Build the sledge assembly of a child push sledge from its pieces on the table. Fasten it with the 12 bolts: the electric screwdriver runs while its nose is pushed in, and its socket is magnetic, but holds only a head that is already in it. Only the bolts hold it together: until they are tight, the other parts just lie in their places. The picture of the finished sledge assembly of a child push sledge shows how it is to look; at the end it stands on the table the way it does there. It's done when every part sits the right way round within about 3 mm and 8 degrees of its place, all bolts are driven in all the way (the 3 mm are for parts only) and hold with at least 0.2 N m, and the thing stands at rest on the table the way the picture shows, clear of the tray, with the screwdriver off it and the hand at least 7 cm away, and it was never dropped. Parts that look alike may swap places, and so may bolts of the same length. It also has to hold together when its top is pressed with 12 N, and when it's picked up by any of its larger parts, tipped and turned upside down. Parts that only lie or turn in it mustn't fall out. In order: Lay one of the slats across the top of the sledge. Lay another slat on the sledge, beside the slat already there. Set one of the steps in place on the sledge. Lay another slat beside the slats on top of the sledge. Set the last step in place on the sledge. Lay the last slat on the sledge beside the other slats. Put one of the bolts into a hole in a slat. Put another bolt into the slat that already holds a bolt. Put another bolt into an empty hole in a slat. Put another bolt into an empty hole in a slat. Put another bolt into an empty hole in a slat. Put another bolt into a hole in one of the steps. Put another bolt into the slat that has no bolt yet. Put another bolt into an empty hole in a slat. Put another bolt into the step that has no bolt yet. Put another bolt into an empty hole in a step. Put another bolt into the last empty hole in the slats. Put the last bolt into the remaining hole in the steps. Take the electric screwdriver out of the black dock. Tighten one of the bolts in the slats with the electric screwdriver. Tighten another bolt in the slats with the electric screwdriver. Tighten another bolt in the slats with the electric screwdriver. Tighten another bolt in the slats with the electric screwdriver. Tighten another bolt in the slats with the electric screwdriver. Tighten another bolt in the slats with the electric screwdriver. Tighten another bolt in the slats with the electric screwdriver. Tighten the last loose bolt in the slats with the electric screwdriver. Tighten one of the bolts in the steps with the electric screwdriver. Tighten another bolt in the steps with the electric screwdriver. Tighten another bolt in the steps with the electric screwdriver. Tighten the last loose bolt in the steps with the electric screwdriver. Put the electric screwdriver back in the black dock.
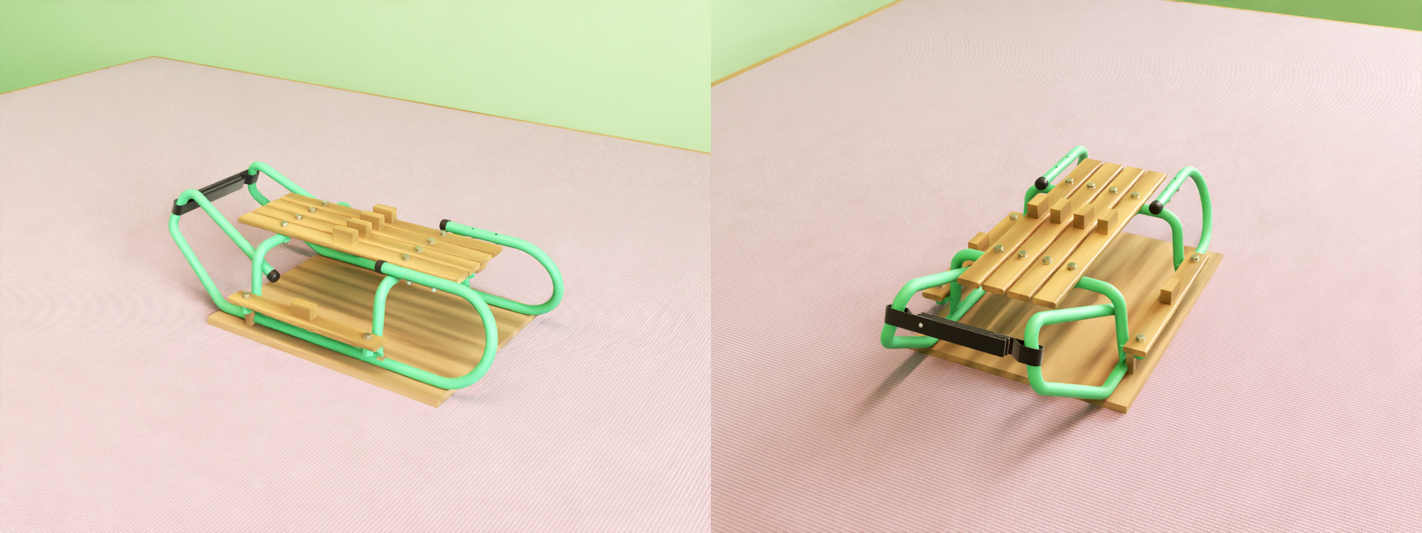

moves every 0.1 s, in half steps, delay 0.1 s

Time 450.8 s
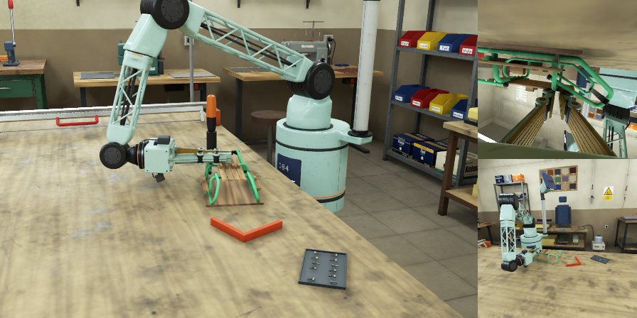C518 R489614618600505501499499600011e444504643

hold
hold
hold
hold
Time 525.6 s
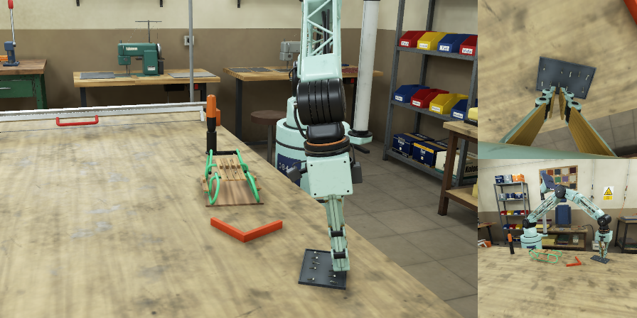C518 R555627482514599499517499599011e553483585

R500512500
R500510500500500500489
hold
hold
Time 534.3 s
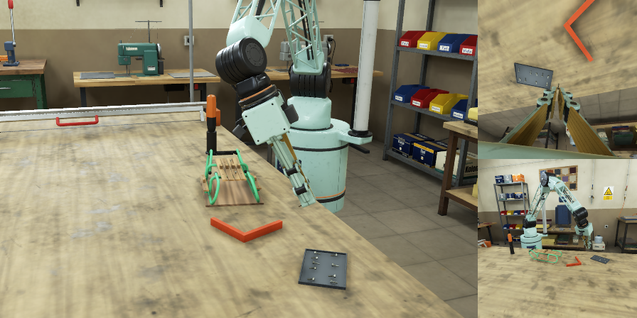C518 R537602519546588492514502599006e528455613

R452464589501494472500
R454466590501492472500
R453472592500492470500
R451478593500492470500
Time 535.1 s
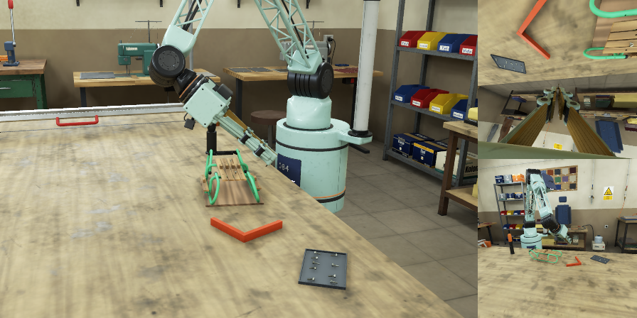C518 R516591558577563492509502600006e499454631

R453504592500492470500
R453510595500492470500
R451516596500492470500
R451524596501490472500
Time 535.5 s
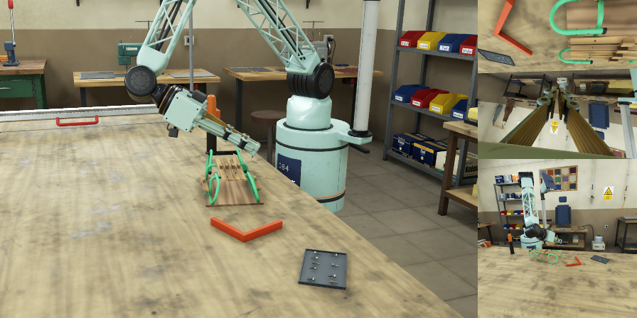C518 R506593579588546493507503600006e482463636

R451526593501490472500
R452526589501490472500
R455528589500492473500
R457530587500492473500
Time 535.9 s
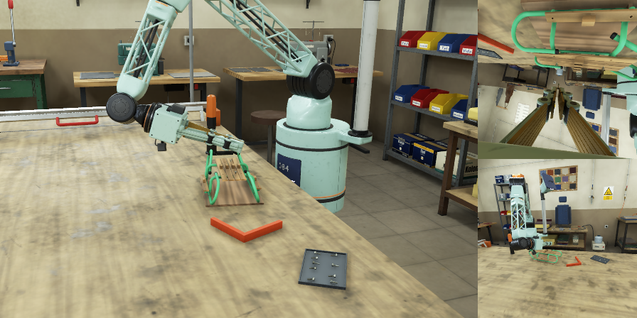C518 R496598598596528496504503600006e463477641

R458528583500492473500
R457526575502492477500
R468524560500492482500
R477524544499494489500
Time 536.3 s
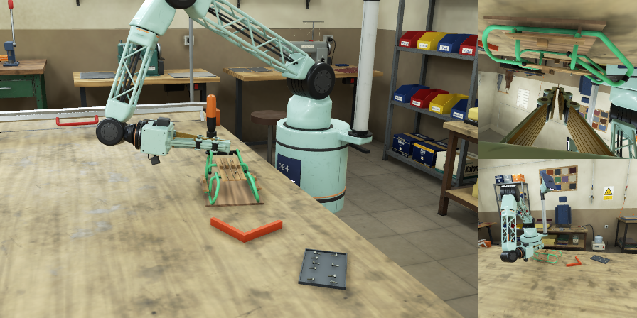C518 R487604614599511498502503600006e449492646

R487522526501494493500
R495518512500496497500
hold
hold
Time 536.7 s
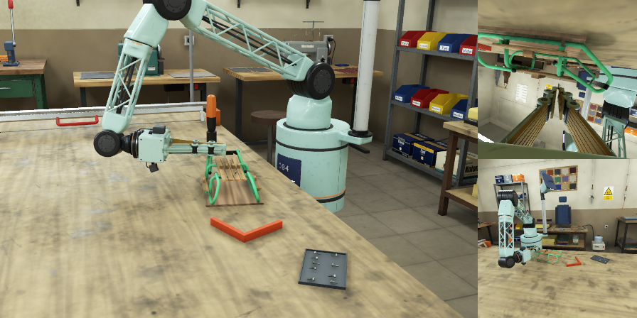C518 R485607617600508500500503600006e446497646

hold
hold
hold
hold
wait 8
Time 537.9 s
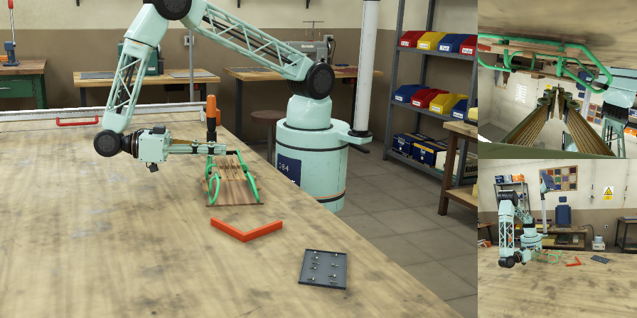C518 R485607617600508500499503600006e446497646

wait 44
R499506501501500499500
R499514501
R499514501501500499500
R499510501
R497506500501500501500
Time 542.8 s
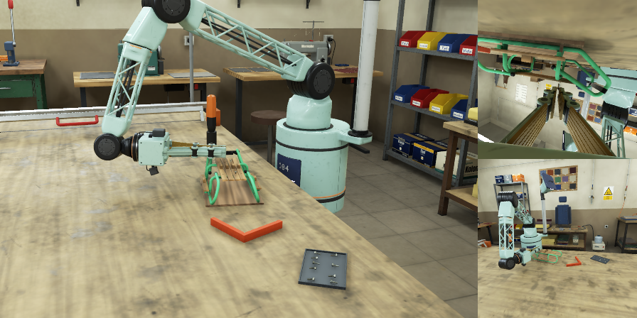C518 R485610618600507500499502600006e444500645

hold
hold
hold
hold
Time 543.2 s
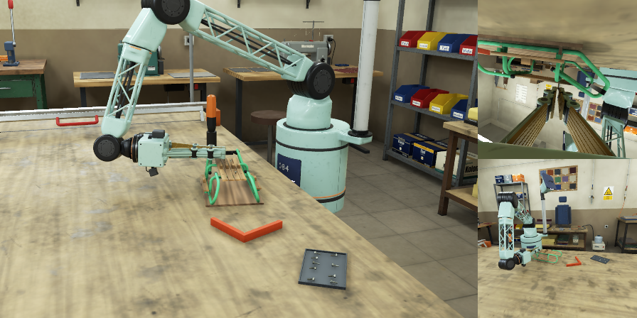C518 R485610618600508501499502600006e444500645

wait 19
R500502500499500499500
R500504500494500497500
R500504500493500496500
R500504500497500497500
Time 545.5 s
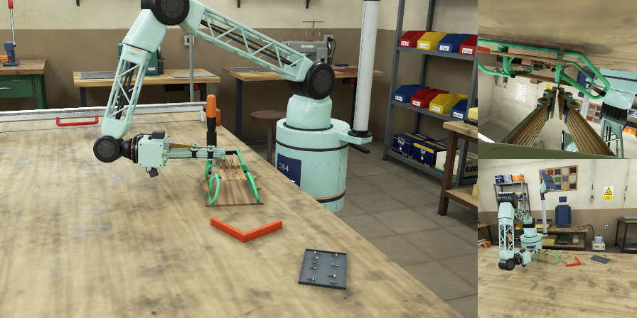C518 R485611618600506500499505600006e444502645

R500504500
R501504501
R501504501
R500504500
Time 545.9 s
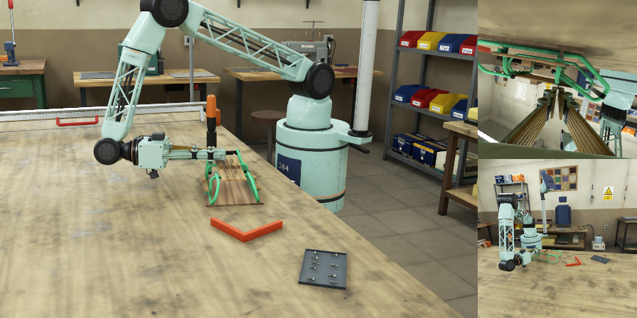C518 R485612618600506500499505600006e443503645

hold
R500504500
R500504500
R500504500
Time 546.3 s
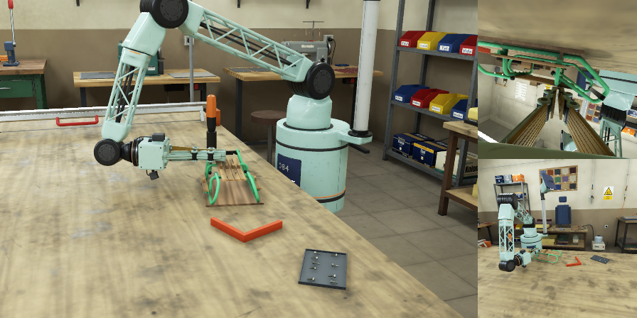C518 R485613618600506500499505600006e443503645

R500504500
R501504499
R500504500
R500502500
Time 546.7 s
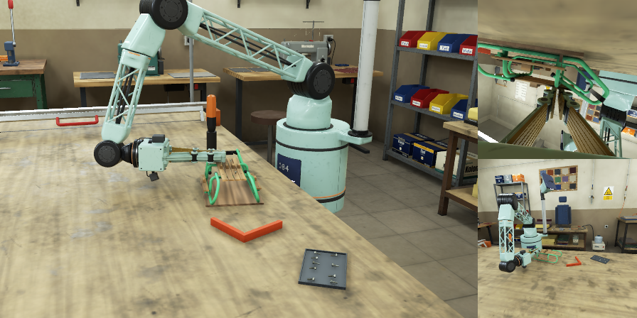C518 R485613618600506500499505600006e443504644

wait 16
R500502500500500500514
R500502500500500500505
hold
hold
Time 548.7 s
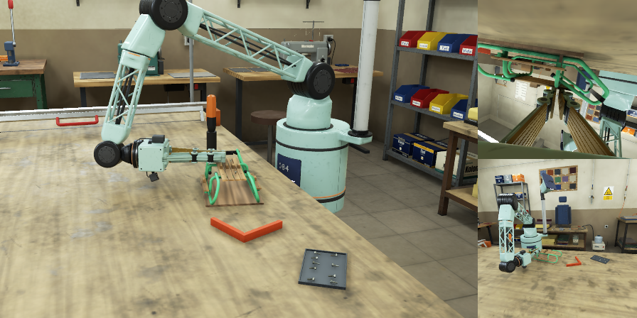C518 R485613618600505500499505600020e443504644

hold
hold
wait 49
R500498500
R500494500
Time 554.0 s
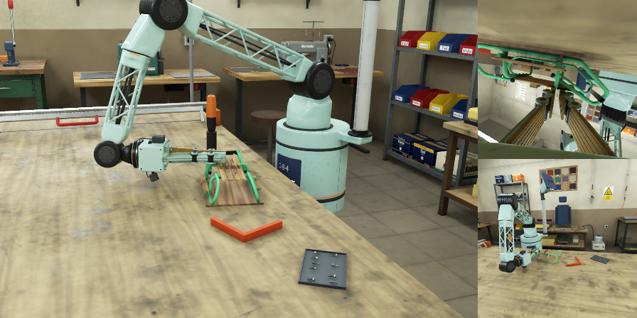C518 R485613618600505500499505600011e443504645

R501486499
R503476497500500503500
R506468487499500504500
R516462464499502510500
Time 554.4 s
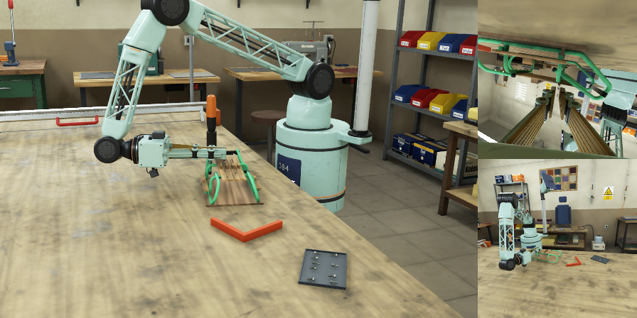C518 R485609617600507500500505600011e444501645

R529460440501504517500
R540464423501504523500
R542470411500506524500
R543472407500506524500
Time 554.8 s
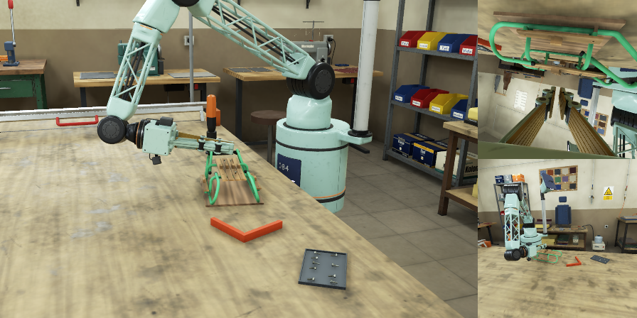C518 R494601601598522498501505600011e459483639

R543472407501508525500
R545476408500510527500
R546476410500510527500
R546480407500510527500
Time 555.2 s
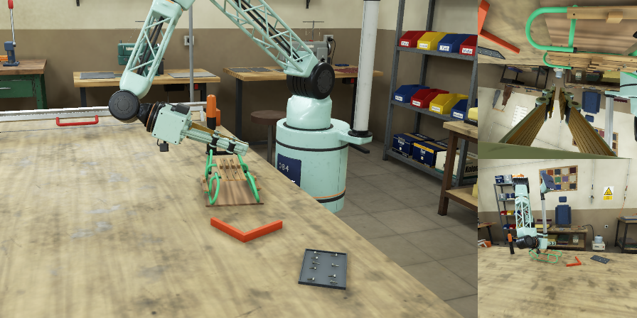C518 R504595581591540496503504600011e476469634

R546482404500508527500
R546486404500508527500
R547492403500510527500
R547498403502510528500
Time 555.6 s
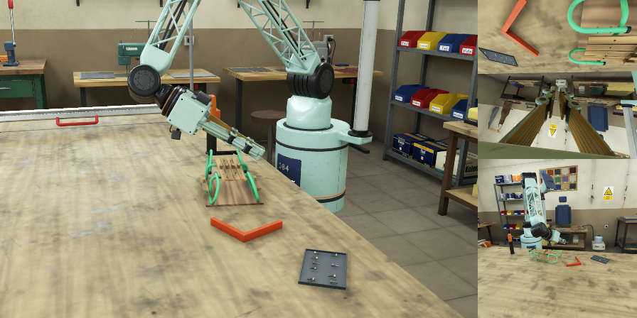C518 R514592560582557494505503600011e494459629

R544504403502510528500
R543510401500510527500
R543516401499510528500
R543522404500508530500
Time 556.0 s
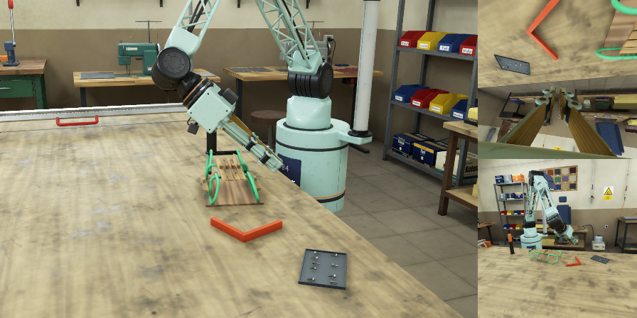C518 R524594539569572493509501600011e509456622

R543528404502508528500
R542534406500510527500
R542536406500510527500
R542540408500508527500
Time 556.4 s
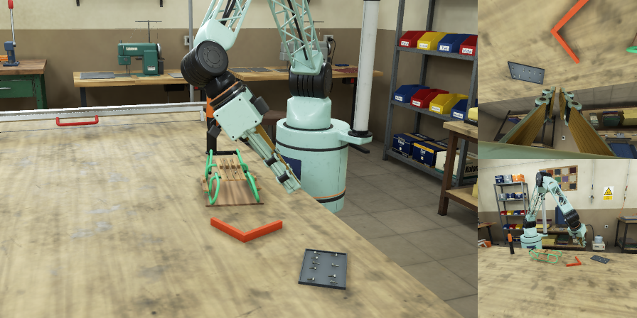C518 R533601519553584493512500599011e523459612

R542548408501508525500
R540548410501508525500
R540546410500506527500
R545544408500506527500
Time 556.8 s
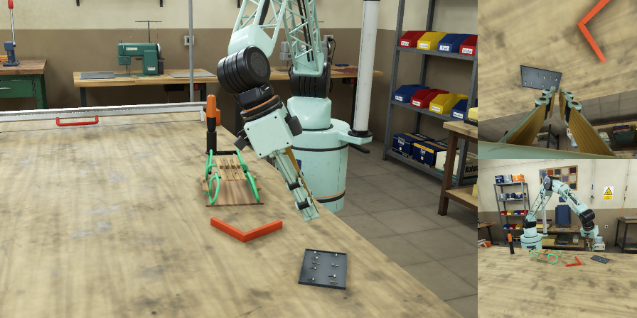C518 R542611500537593496516498599011e535468600

R546544410501506525500
R541544416501506525500
R536544427501506523500
R528538442500504518500
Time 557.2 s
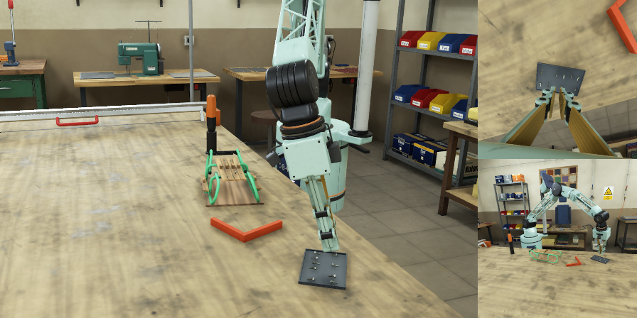C518 R551619482521598500519496598011e548481587

R518536459498504514500
R509528478
R502520491
R500510497
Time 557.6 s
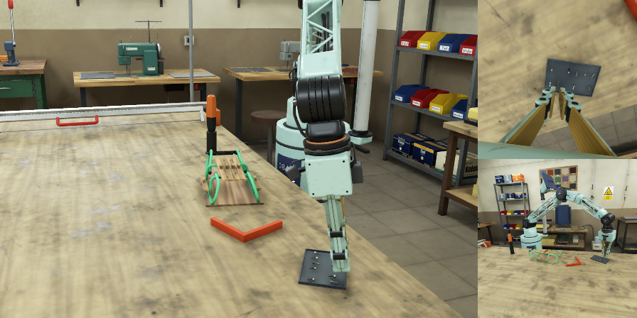C518 R554625476514599499521498598011e552488583

hold
R499502501499500501500
hold
R500500500
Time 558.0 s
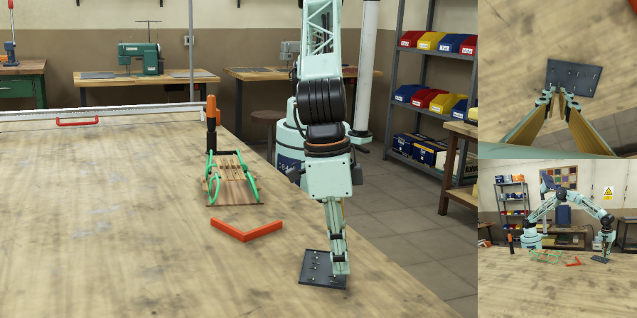C518 R554626476514599499521499598011e553487583

hold
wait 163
R500502500
R499508501500498500500
R500516503500496500500
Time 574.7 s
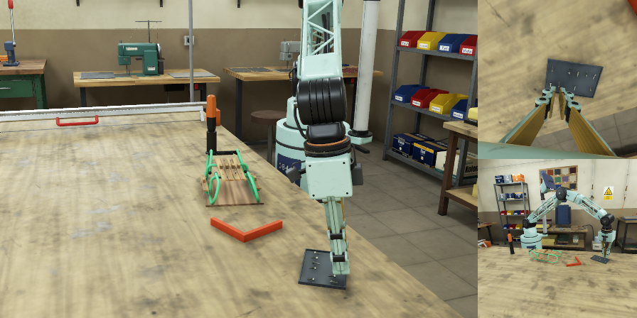C518 R554626476514599498520499598011e553487583

R500516503
R499514501
R500510500
R500508500500500500489
